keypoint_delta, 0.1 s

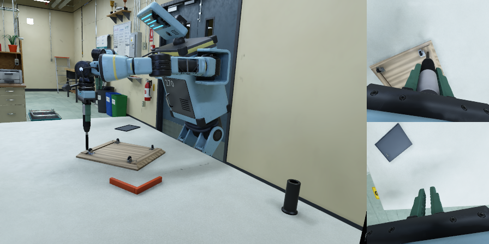R -535 165 1726, -1 100 0, -73 -1 -68, 12. L -405 243 1137, 1 100 0, -55 0 84, 31. Base. Camera 419, 1 20 98, 100 -6 0

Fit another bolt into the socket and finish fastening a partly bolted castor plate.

R500500500 L501505500517499474483499526 B500500500
